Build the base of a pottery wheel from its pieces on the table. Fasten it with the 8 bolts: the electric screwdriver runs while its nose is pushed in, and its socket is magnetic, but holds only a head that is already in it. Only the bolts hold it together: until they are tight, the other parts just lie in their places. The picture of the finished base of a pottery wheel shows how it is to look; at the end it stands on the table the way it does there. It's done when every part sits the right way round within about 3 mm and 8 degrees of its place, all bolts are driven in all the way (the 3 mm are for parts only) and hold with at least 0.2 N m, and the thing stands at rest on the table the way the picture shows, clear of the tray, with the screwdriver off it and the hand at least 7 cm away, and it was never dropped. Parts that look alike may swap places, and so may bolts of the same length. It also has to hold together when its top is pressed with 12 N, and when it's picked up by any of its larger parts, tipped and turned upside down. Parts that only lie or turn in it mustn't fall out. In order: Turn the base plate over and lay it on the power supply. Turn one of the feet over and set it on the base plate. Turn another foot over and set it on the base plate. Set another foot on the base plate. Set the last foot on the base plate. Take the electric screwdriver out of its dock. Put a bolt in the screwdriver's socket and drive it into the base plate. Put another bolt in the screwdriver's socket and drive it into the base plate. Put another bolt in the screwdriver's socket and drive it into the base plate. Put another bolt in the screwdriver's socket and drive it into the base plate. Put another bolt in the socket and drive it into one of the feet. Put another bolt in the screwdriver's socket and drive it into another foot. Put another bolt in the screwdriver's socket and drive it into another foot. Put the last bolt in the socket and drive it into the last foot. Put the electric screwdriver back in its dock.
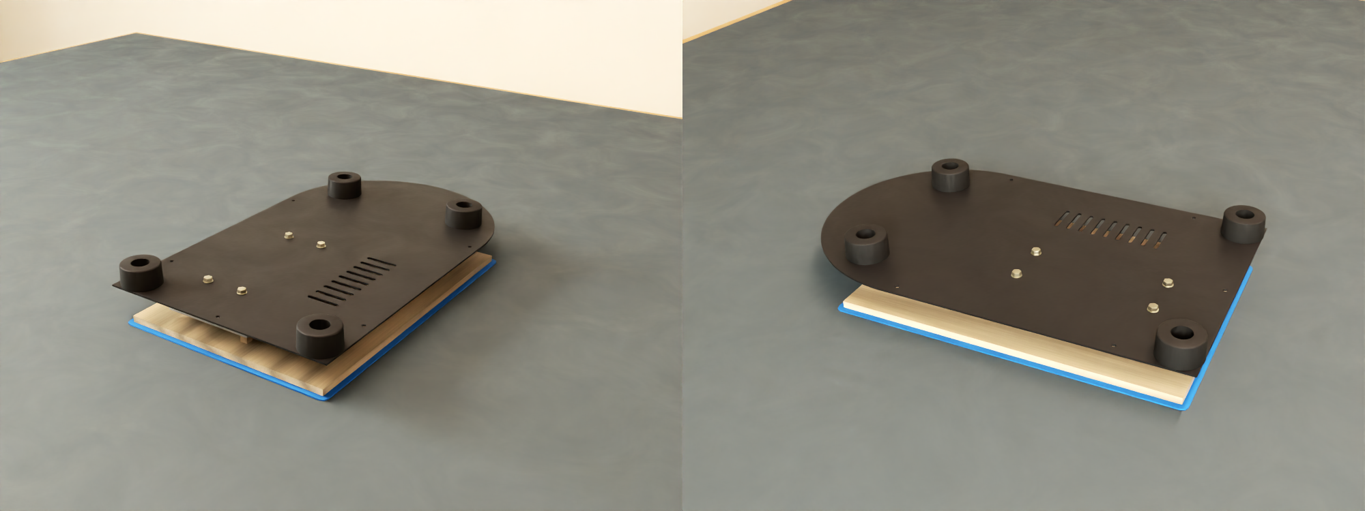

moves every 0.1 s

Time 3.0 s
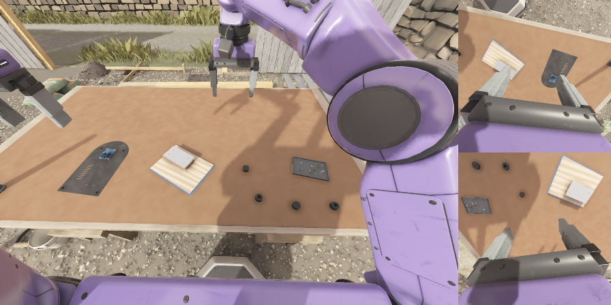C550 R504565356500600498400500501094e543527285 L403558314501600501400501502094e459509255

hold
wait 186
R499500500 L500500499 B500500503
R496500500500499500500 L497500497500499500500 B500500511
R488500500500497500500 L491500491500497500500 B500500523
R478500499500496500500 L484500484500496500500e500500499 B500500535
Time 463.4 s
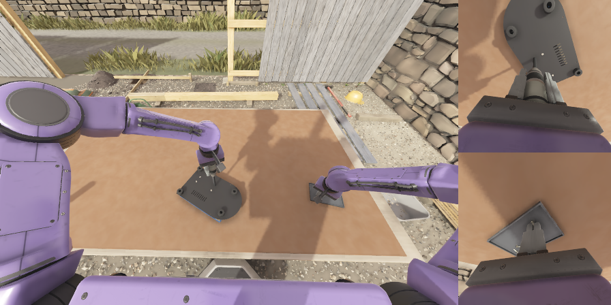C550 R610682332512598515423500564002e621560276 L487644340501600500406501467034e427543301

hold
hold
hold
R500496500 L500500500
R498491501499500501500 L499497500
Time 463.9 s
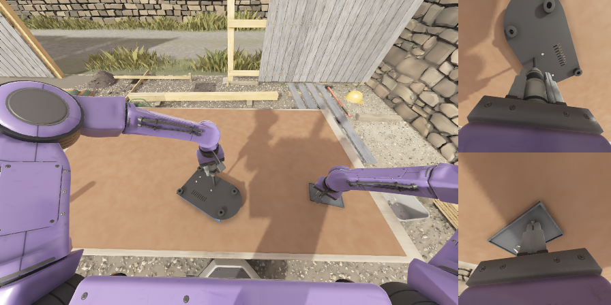C550 R610681332512598515423500564002e621560276 L487644340501600500406501467034e427543301

R487486503497502506500 L499491500
R473483506494504512500 L500486500
R457481509490506519500e502504500 L502474500500500499500e493491493
R446479510488506523500 L507465499501499496500
R439481510486507526500 L519462495503498489500
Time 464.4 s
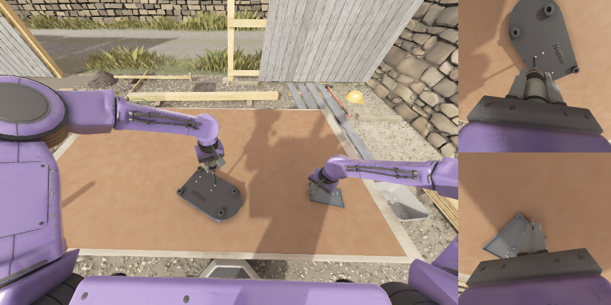C550 R596674334492600503429492570002e622560275 L488635339504600501406504466034e425540298

R436484510485508526500 L534463493506497481500
R434488509485508525500e489519520 L548474490508496477500e486495492
R433491509485508524500 L556486490508495476500
R434494508485508523500 L555497491508495479500
R435495508484508522500 L549503492507496483500
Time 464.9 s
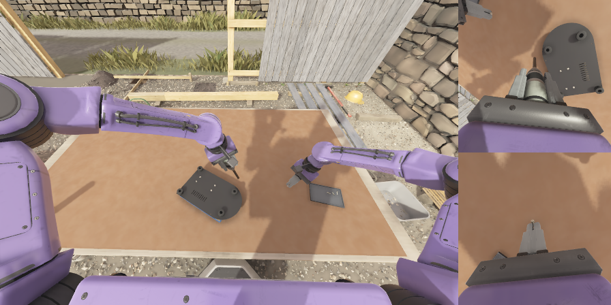C550 R568669338459590485441486580002e617566283 L507627336533594512414535463034e422537295

R435496506484508521500e479527524 L535507494506497489500
R434497505483508521500 L521509497e513501504
R434498505483507520500e476533522 L509508499
R435496507482507520500 Le504499505
R440497506483507519500e473535518 L500502500500500499500
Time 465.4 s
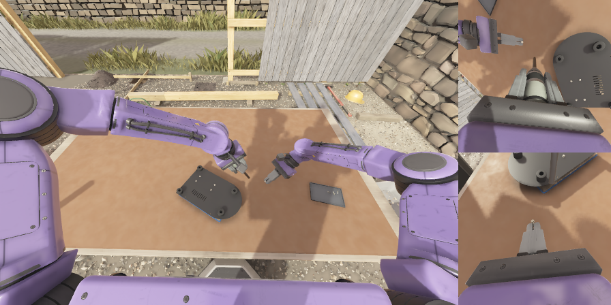C550 R541666341434569471453492588002e607577293 L515629335539591517417542463034e426537296

R447495506484507518500
R459497503487505514500
R471498502491504510500
R483499501495502506500
hold
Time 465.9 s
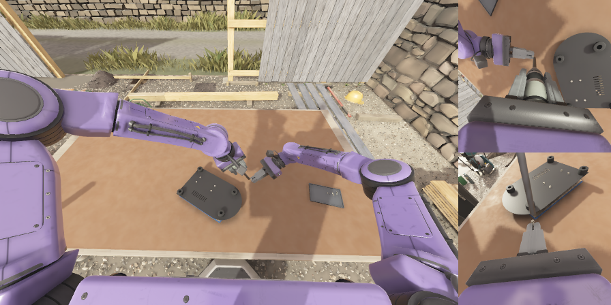C550 R527667342422552466459498591002e598588298 L515631335540590517418543463034e426537297

hold
hold
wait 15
L502500500
L503502500
L504503500
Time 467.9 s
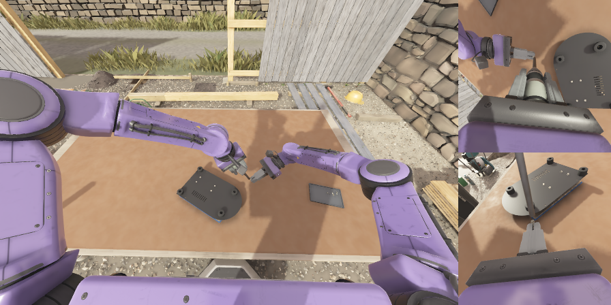C550 R527667342421551466459498591002e597589298 L515631335539590517418543463034e427537297

L504504500
L503504500
L502504501
R500499500 L502503500
L499498499
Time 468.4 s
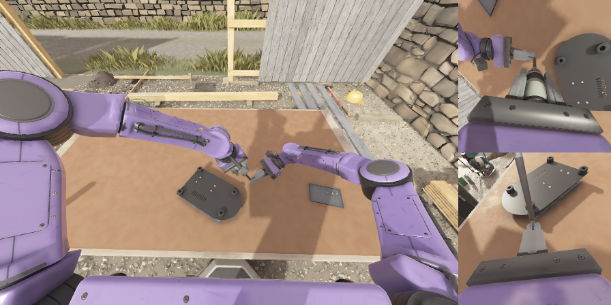C550 R527667342421552466459498591002e597589298 L516633335540590517418543463034e428538298

hold
L499498499
hold
hold
hold
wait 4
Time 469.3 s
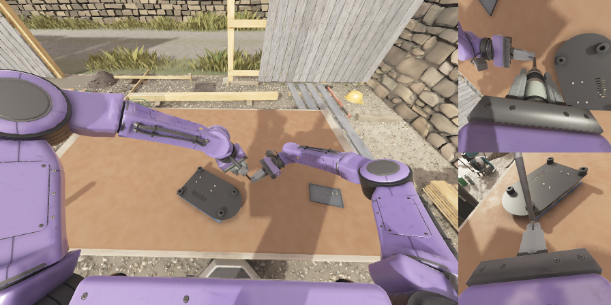C550 R527667342421551466459498591002e597589298 L516633335540590517418543463034e428538298

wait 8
L501501500
L502501500
L503500500
L503500501
L503499501
L503499501
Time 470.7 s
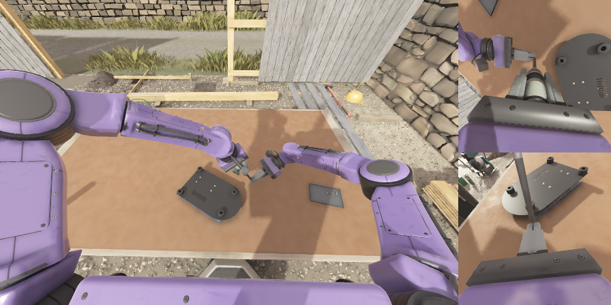C550 R527667342421551466459498591002e597589298 L517633336539591517418542463034e429538298

L504499501
L506498502499500502500
L508497503498500505500
L511496505496500509500
L513496506495500511500
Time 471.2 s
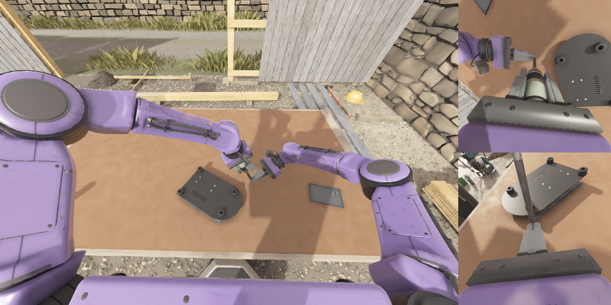C550 R527667342421551466459498591001e598589298 L520632337531594513414534461034e434538299

R500500499 L514496506495500513500
L514496506495500512500
L511497504498508511500
L507498502502523508500e510513507
L503499501507541505500
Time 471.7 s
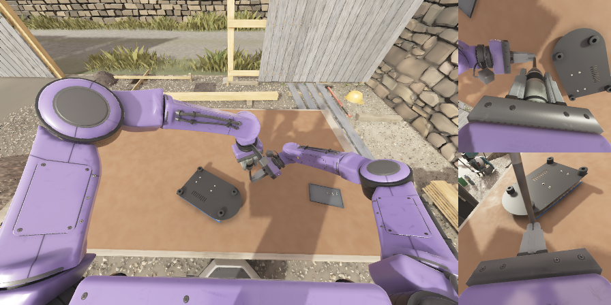C550 R527667342421551466459498591002e597589298 L524631338516598507405518473034e445542301

L500499500509555504500
L499499500510562504500e486521511
L499499500510562504500
L500499500509554503500
L500499500506540502500
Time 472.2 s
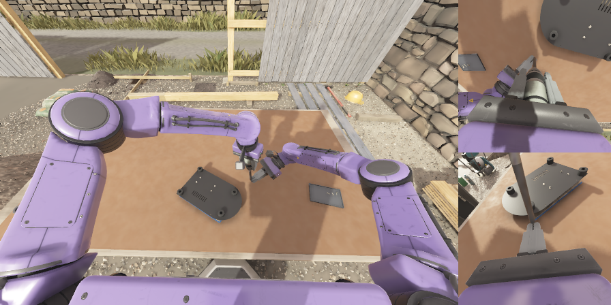C550 R527667342421551466459498591002e597589298 L522632337516598506416511554034e441549305

L500499500504525502500e495510504
L500499500502513501500
hold
hold
hold
hold
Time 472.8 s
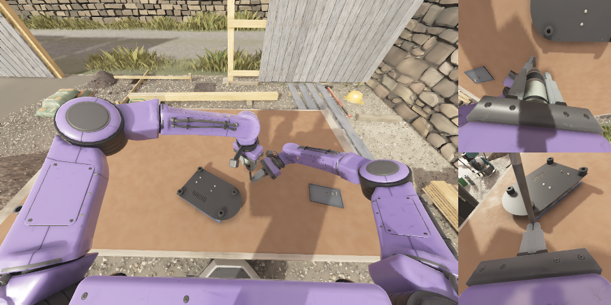C550 R527667342421551466459498591001e597589298 L522632337516599505426508567034e439553306

hold
hold
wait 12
R500500500500500500514
R499500500500500500509
hold
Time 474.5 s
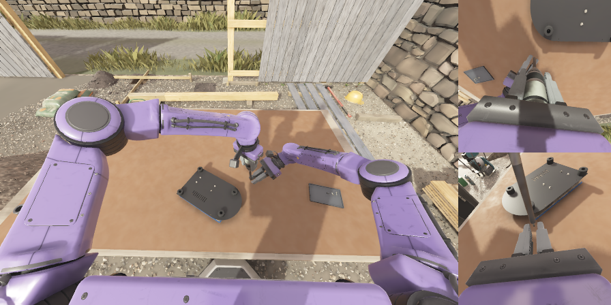C550 R527667342421551466459498591010e597589298 L522632337516599506426508567034e439552306

hold
R501499500 L500498499
R505497501 L500495499
R511495502503498500500 L497493499500499500500
R521496503511492501500 L489492501500497501500
R530499503522484502500 L479493503501493503500
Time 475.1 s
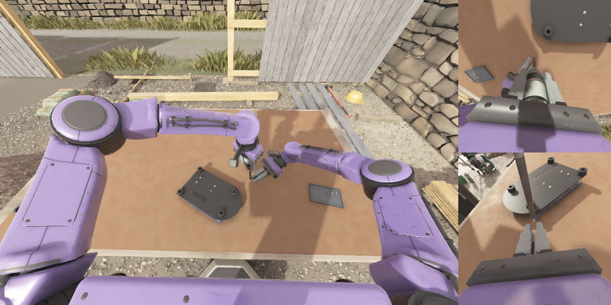C550 R530666343422552466457495590010e598588298 L521631337516599506425508566034e438551306

R537503503532476503500 L463495506501488505500
R542505502538470504500 L450497507501484506500e474485491
R545506501541466504500 L439498507500480506500
R547506500541464504500 L434499506499479506500
R548506499540462503500e521498485 L432499502499478506500e463486484
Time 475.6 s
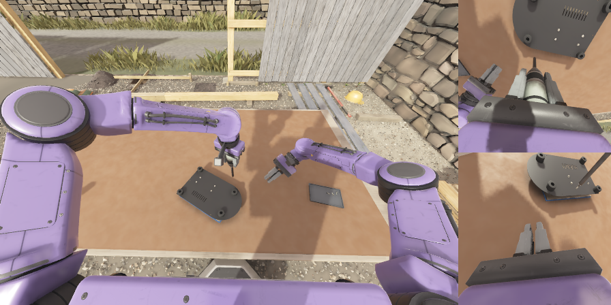C550 R547668344433566467428453552010e606586293 L502630340507599509412502548034e428545302

R550506499538460503500 L433498498499477505500
R551506498536458503500 L432499495498477504500
R552506497535457503500 L432499494498476503500e459491478
R552505495533455503500 L432501492497475502500
R552504494531454502503 L434502490497474501500
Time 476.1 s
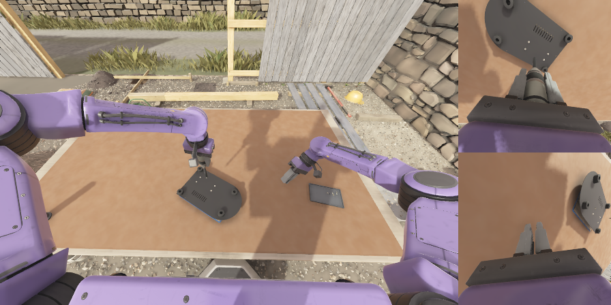C550 R569671343448580470423441475010e614585287 L474629339499600508401498516034e411540293

R553504492529452502500e518501481 L435504487496472500500e459499472
R553504492528451502496 L437506484496471499500
R553504490526450502500 L442508481495470497500
R552503490524449502500 L451509482495473497500e465507473
R552503490522448502500 L468512486496481497500
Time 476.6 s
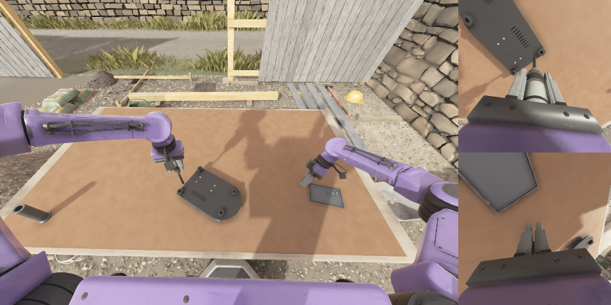C550 R591672340465590474467463413009e621585279 L450632334500600502403501476034e395541281

R552503490520447502500 L484514492498489499500
R553504490518446502500e511503482 L495511497
R552504489517445502500
R550504489515444502500
R547503488513443502500
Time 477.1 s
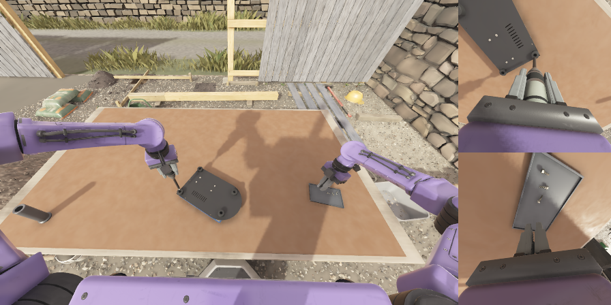C550 R611674336479595478533486407009e625586271 L446636332501600500406501466034e392543280

R544502488511443502500
R541503487509444502500 L499499500
R537505488507448502500e506503487
R532508489505455502500
R522511493503470501500
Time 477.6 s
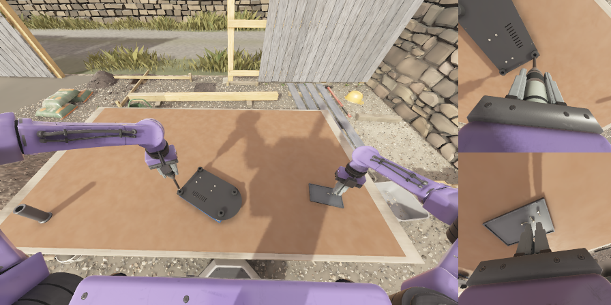C550 R629677331493598481593499463009e628587266 L446636332501600500406501467034e392543280

R511512497502484501500
R503509499
hold
hold
hold
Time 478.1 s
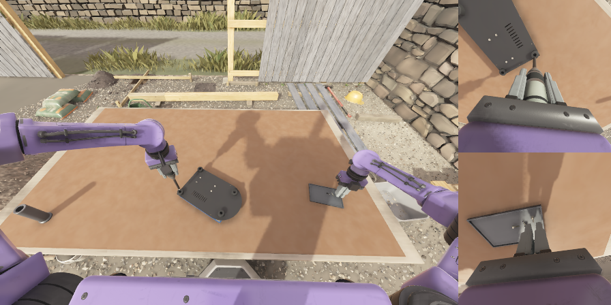C550 R632680331495598482597501477009e628588266 L446637332501600500406501467034e392543280

hold
hold
hold
hold
hold
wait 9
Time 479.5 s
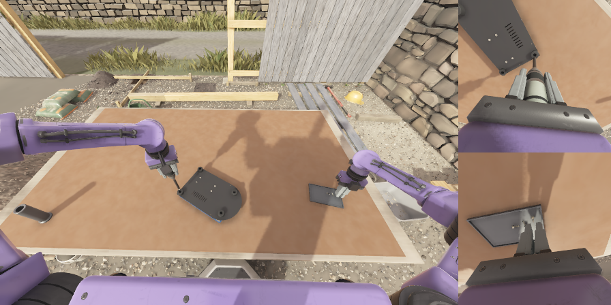C550 R632680331495598482597501477009e628588266 L446637332501600500406501467034e392543280

hold
hold
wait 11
R500501500500501500500
R501503500500502499500
R501505500500503499500
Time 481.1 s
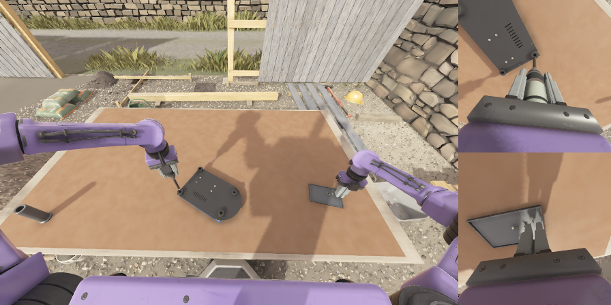C550 R632681331495598482597500475009e628588266 L446637332501600500406501467034e392543280

R501506501500504500500
R500506501500503500500
R500506500
R499506500
R500505499
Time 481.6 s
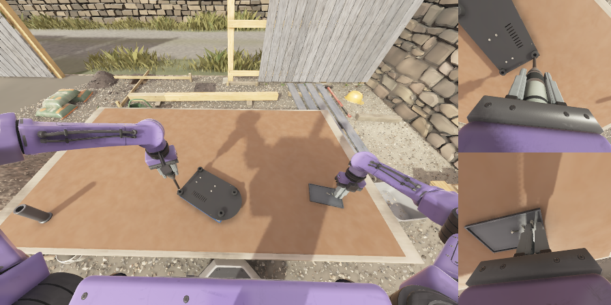C550 R632683331495598482596500472009e627589267 L446637332501600500406501467034e392543280

hold
hold
hold
R500502499500500500491
hold
hold
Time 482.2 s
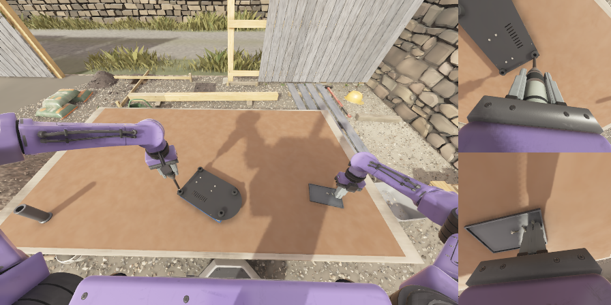C550 R632683331495598483596500472001e627589268 L446637332501600500406501467034e392543280

hold
hold
hold
hold
hold
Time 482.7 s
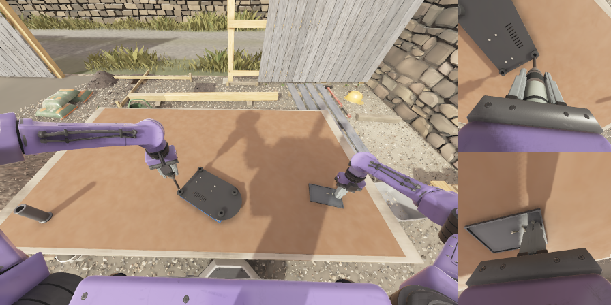C550 R632683331495598483596500472001e627589268 L446637332501600500406501467034e392543280

hold
hold
hold
hold
hold
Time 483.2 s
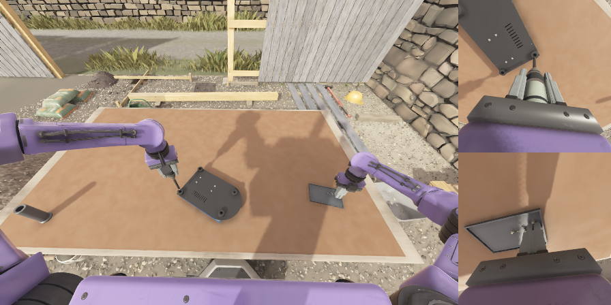C550 R632683331495598483596500472002e627589268 L446637332501600500406501467034e392543280

hold
hold
hold
hold
hold
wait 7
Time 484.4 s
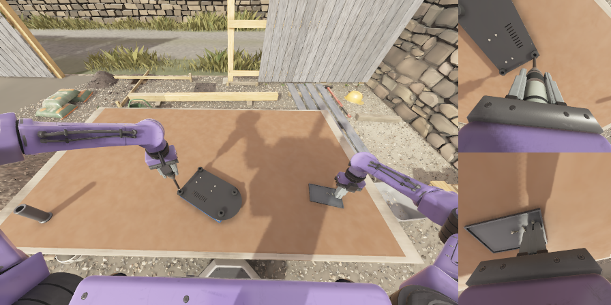C550 R632683331495598483596500472002e627589268 L446637332501600500406501467034e392543280

hold
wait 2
L501500499
L501501498
L501502496
L501502495
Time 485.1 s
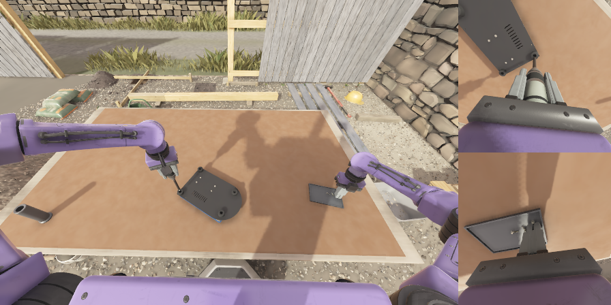C550 R632683331495598483596500472002e627589268 L447637331501600500406501467034e392543280

L501503496
L501505498
L501506500
L501505500
L501504500
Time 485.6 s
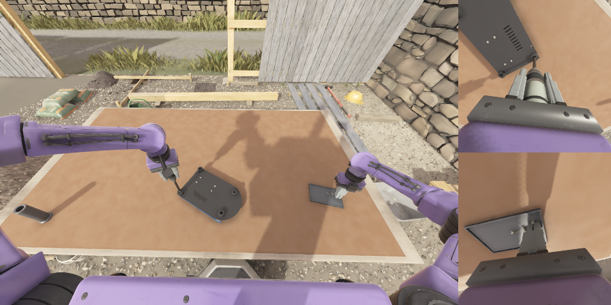C550 R632683331495598483596500472002e627589268 L447640331501600500406501467034e392543281

L501503500e499505501
L500503500
L500502500
L500502500
L500503500
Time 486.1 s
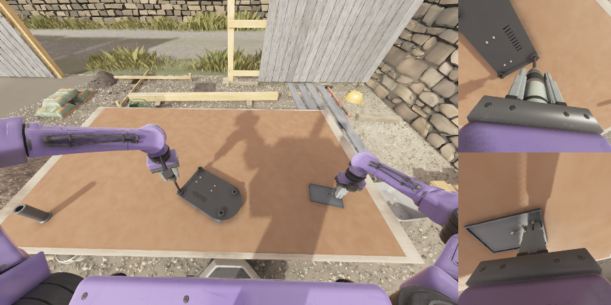C550 R632683331495598483596500472002e627589267 L447640331501600500406501467034e392544281

L500506501
R500500500 L500499500
hold
hold
hold
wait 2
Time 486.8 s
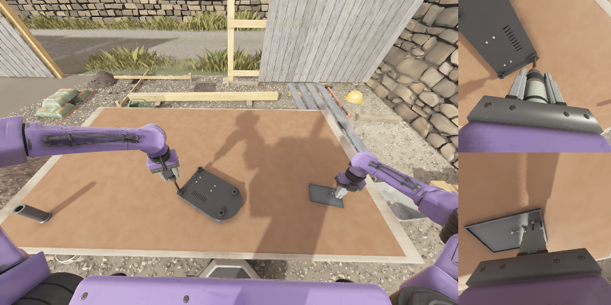C550 R632683331495598482596500472002e627589267 L447640330501600500406501467034e392544281

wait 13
L501498500
L501497500
hold
L501499500
L501501500
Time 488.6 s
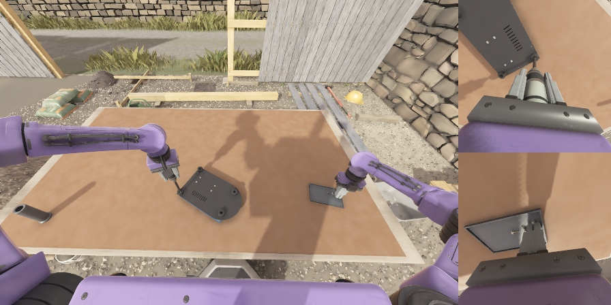C550 R632683331495598482596500472002e627589267 L447640331501600500406501467034e392544281

L500503500
L500503500
L500499500
hold
L500499500
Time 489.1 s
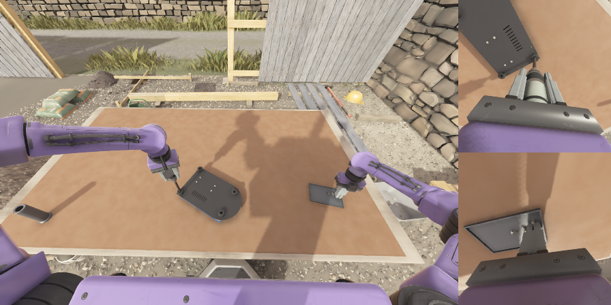C550 R632683331495598482596500472002e627589267 L447640331501600500406501467034e392544281

hold
hold
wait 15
L500497500
L500496500
L499497499
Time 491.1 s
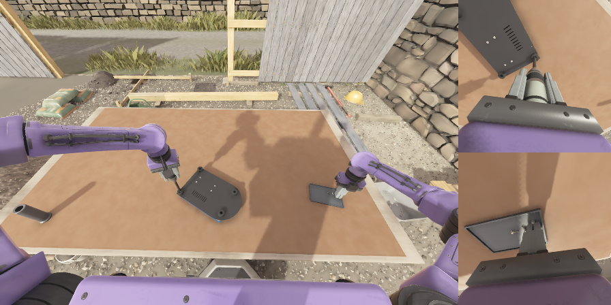C550 R632683331495598482596500472002e627589267 L447640331501600500406501467034e392543281

L499499499
L500502499
hold
L501503500
L500504500
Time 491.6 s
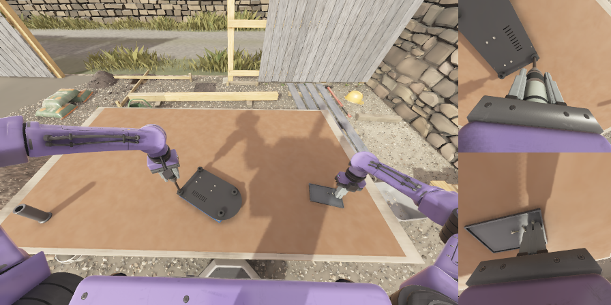C550 R632683331495598482596500472002e627589267 L447641330501600500406501467034e392544281

L500505500
L500506500
L500505500
L500504499
L500499500
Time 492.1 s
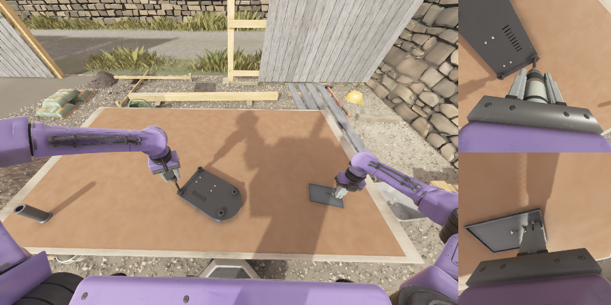C550 R632683331495598483596500472002e627589268 L447642331501600500406501467034e393544283

L500498500
hold
hold
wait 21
L500500500
L500502500
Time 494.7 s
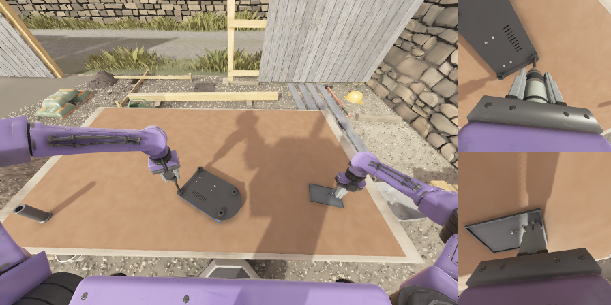C550 R632683331495598482596500472002e627589267 L447642331501600500406501467034e393544282

L500503500
L500504500
hold
L500504500
hold
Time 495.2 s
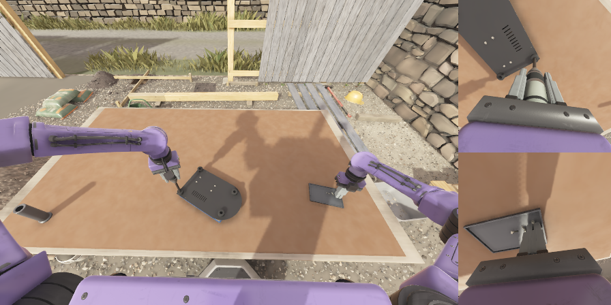C550 R632683331495598483596500472002e627589268 L447643331501600500406500467034e393544283

hold
hold
L500503501
L500504501
L500504500
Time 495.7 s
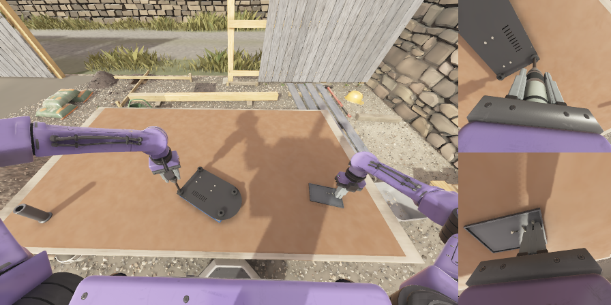C550 R632683331495598483596500472002e627589268 L447643331500600499406500467034e393544283

hold
hold
L500501500
L500499500
L500498500
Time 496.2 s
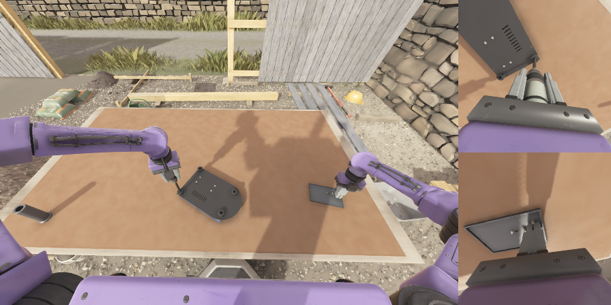C550 R632683331495598483596500472002e627589268 L447643331500600500406500467034e393544283

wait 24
L500501500
L500502500
L500503500
L500505500
hold
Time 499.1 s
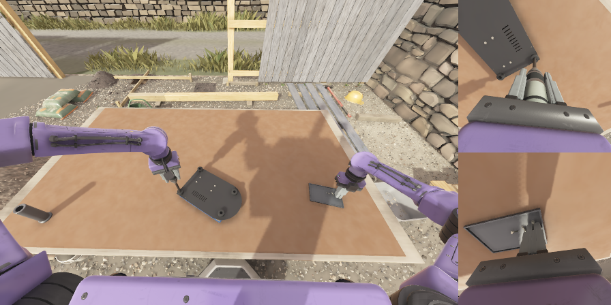C550 R632683331495598483596500472002e627589268 L447643331500600500406500467034e393544283

hold
L500504501
hold
hold
hold
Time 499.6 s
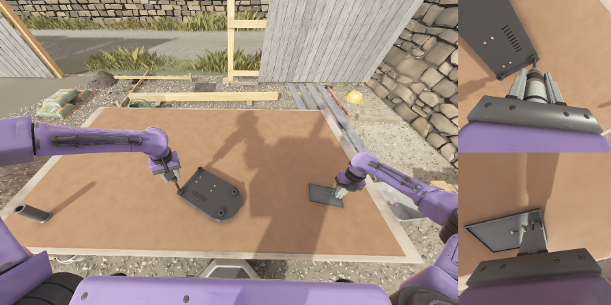C550 R632683331495598483596500472002e627589268 L447643331500600500406500466034e393544283

L500503500
hold
hold
L500503500
hold
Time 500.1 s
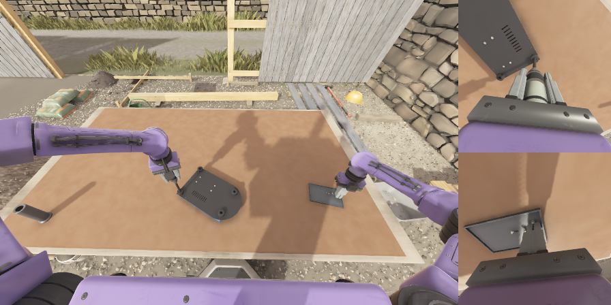C550 R632683331495598483596500472002e627589268 L447643331500600500406500467034e394544283

L500504500
hold
hold
hold
hold
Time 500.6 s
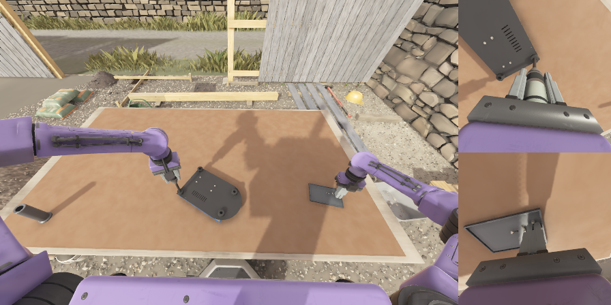C550 R632683331495598483596500472002e627589268 L447644331500600500406500467034e394544283

hold
hold
L500504500
hold
hold
